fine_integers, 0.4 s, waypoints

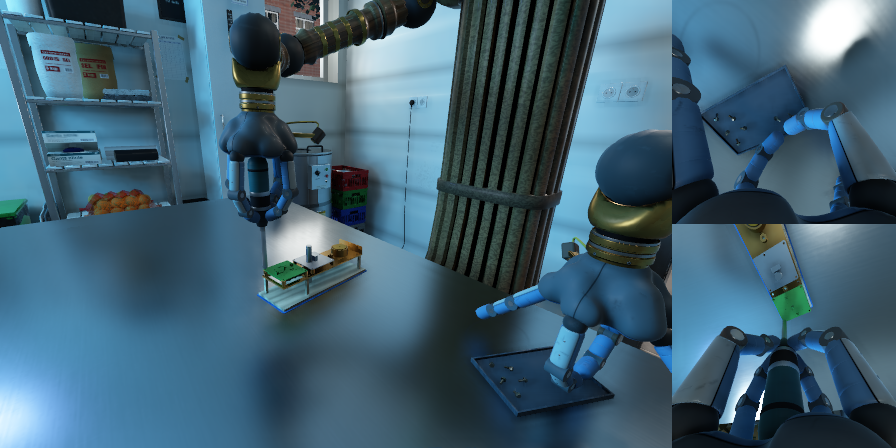R 723 -15 179, 2 -3 -100, 87 49 1, 21, tips 0 -20 174, 21 -1 173, 1 20 175, -20 -1 174. L 485 450 18, 0 0 -100, -99 13 0, 8, tips 0 14 163, 146 0 158, 0 -14 163, -146 0 158. Base. Camera 945 519 345, -57 -76 -32, -80 60 1
72301,-1481,17947,15678,26799,-226,2056,0,-2029,17427,2062,-54,17344,57,1987,17469,-1986,-90,17418,48468,44960,1848,20672,-23644,53,811,0,1387,16287,14588,8,15774,-9,-1384,16285,-14591,1,15759,0,0,0

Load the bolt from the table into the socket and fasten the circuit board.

72260,-1515,17434,15688,26798,-231,575,-100,77,16011,-731,-69,15452,-26,-915,15472,912,-201,15421,48477,44968,1854,20667,-23646,45,831,0,1394,16289,14617,8,15766,-10,-1329,16292,-14581,1,15777,3,5,1
